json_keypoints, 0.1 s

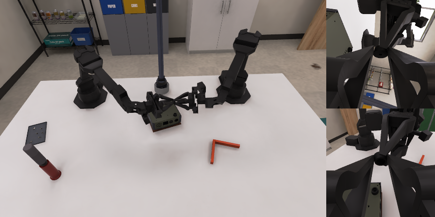R 337 46 205, -33 92 -20, 94 34 0, 18. L 335 69 204, -15 -98 -13, 5 -14 99, 20. Camera 974 6 810, -70 0 -71, 2 100 -2
{"right": {"points": [377.2, -64.5, 228.0, 319.4, 39.7, 204.6, 355.3, 52.7, 204.6]}, "left": {"points": [352.8, 186.6, 220.2, 336.2, 66.1, 224.1, 334.2, 71.7, 184.9]}}

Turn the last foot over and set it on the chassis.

{"right": {"points": [377.3, -64.4, 227.9, 321.0, 40.5, 204.4, 354.3, 52.4, 204.4]}, "left": {"points": [353.0, 186.2, 220.3, 336.5, 64.7, 231.6, 333.8, 72.4, 177.5]}}
